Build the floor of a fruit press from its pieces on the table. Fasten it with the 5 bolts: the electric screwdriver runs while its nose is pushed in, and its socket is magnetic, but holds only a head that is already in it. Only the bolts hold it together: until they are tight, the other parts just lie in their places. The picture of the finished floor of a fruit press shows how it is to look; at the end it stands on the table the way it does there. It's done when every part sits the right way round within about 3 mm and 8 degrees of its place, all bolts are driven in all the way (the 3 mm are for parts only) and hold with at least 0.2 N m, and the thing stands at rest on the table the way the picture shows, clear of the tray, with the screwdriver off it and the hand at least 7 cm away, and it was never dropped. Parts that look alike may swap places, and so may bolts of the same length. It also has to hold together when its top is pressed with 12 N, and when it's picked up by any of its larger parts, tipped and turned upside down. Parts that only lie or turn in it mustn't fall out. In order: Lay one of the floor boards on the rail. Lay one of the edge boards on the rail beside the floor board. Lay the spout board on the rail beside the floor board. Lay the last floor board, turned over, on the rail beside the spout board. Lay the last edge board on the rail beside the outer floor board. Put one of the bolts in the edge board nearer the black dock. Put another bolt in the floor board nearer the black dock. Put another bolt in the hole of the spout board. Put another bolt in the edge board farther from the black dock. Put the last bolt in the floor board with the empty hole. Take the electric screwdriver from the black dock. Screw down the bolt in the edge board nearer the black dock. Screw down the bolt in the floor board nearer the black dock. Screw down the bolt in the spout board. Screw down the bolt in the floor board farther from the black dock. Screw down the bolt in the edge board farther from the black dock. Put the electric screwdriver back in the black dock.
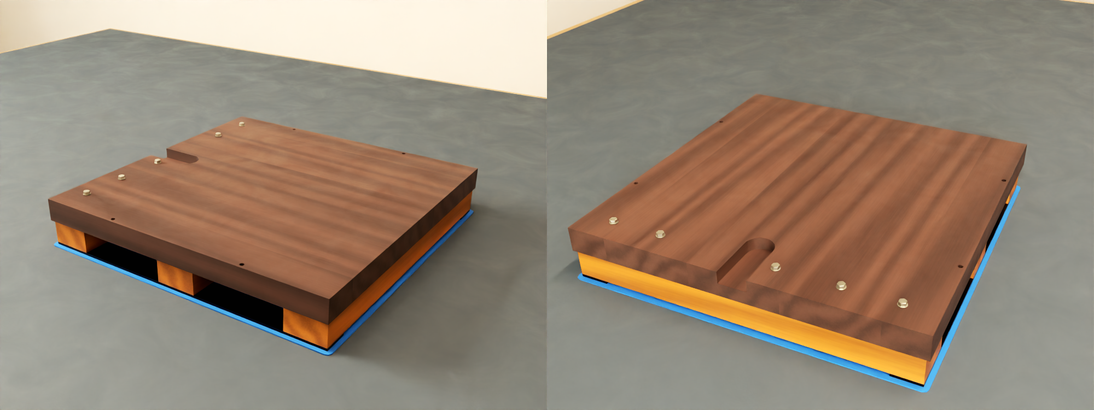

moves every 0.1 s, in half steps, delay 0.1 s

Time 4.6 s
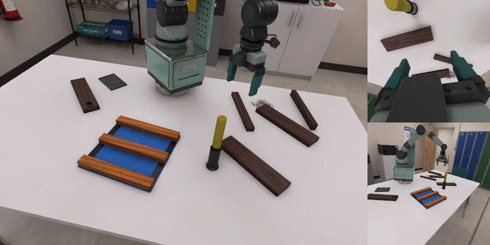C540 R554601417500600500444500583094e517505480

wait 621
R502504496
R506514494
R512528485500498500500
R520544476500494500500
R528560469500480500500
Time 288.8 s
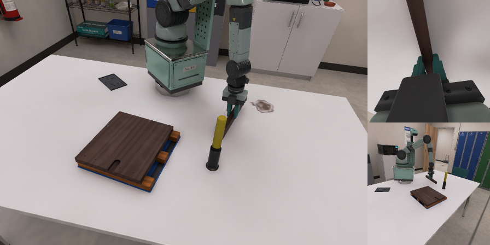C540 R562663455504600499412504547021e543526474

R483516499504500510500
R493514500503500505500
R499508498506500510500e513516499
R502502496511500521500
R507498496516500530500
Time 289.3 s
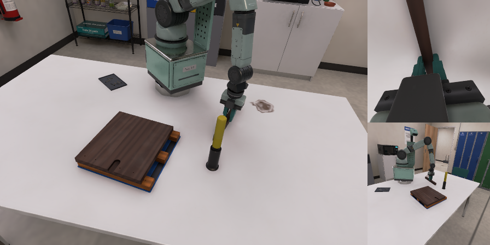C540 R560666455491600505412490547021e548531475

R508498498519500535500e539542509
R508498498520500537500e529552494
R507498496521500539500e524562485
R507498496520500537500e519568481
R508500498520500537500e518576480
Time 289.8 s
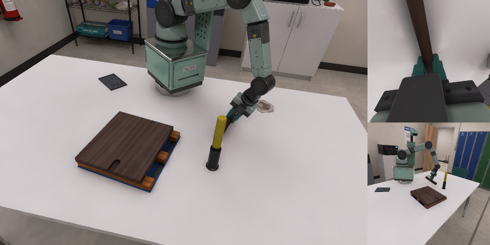C540 R562665454458588523422453542021e556546474

R506500499517500532500
R503500498511500521500
R502500499507500512500
R500500500503500505515
R500500500500500500512
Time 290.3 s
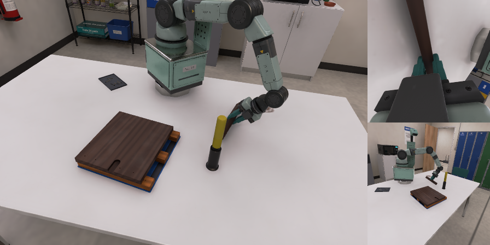C540 R563666453444577531433436536021e559558472

hold
hold
hold
R500498500
R503496498500500500514
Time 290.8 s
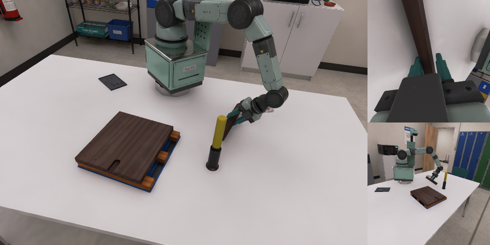C540 R563665453444577530432436536033e559557472

R505496497
hold
hold
hold
R500500500498500497500
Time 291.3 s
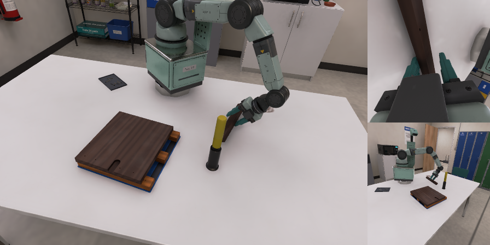C540 R564665453444577530432436536047e559557472

R498502501495500491500
R498504501490500480500
R500508500483500468500
R502510499480500463500
R502510499479500461500
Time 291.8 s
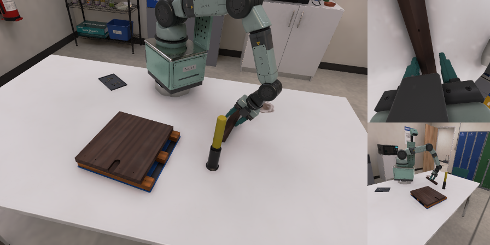C540 R564667453462590521420457543047e554545473

R502510499478500460500
R502512499478500460500
R501510497481500465500
R501508497484500470500
R502500499490500480500
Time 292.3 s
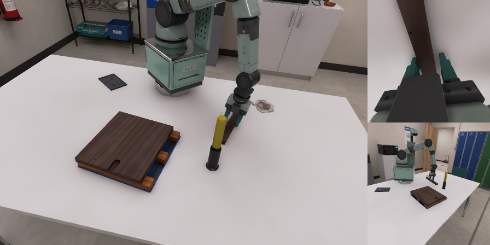C540 R564670453496600502412495547047e546534471

R500488500495500489500
R497480502
R493478504
R495484503
hold
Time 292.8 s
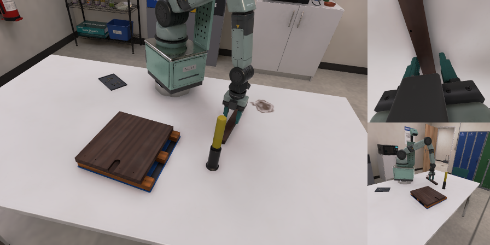C540 R563665453501600500412501547047e543530471

hold
hold
hold
hold
hold
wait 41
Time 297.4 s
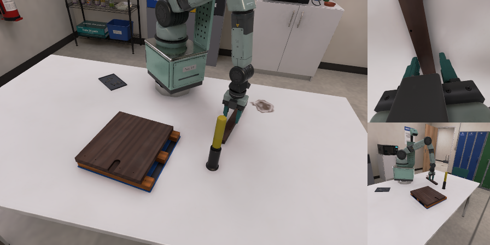C540 R563665453501600500412500547047e543530471

hold
hold
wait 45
R503500501
R508500498498498501495
R510504496
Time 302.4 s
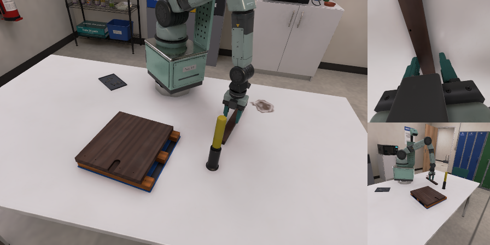C540 R564665453500600500412500547042e543530472

R508510498
R503510498
hold
hold
R499500498500500500480
hold
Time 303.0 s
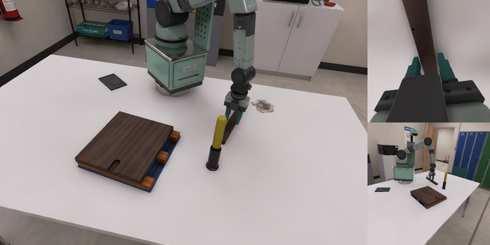C540 R565667453500600500411500546042e544531472

R500500500
hold
hold
hold
hold
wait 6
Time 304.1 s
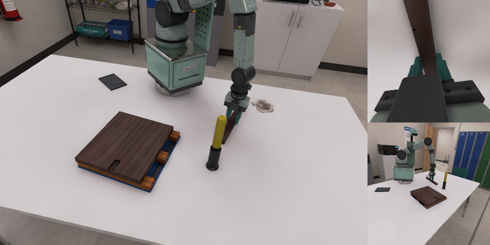C540 R565667452500600500411500546033e544531472

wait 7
R500494500
R500484500
R500466500
R502446499
R495434496501500502500
